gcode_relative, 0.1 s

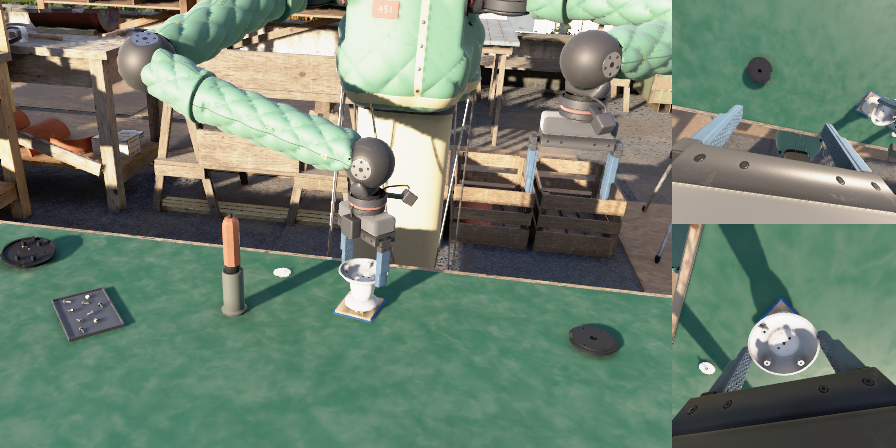R 702 9 85, 0 0 -100, 69 73 0, 91. L 701 340 282, 0 0 -100, 1 -100 0, 110. Base. Camera 1753 144 668, -89 -16 -42, -19 98 3

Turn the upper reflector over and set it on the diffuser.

T1 G91 G1 X0.0 Y0.0 Z0.0 A0.0 B0.0 C0.0 S106.2
